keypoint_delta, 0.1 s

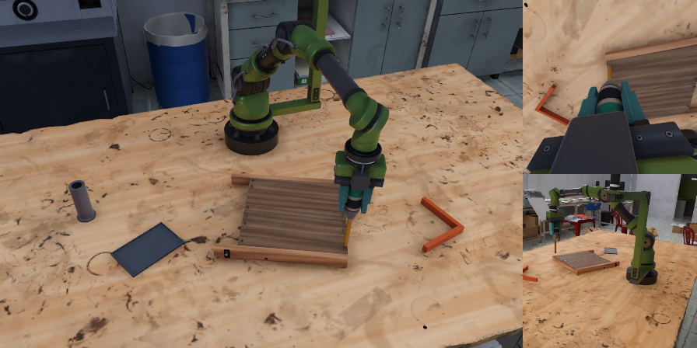R 194 677 720, -1 100 1, -99 -1 11, 35. Camera 857, 0 64 77, 100 0 0

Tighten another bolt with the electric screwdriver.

R499499500466500504535501496
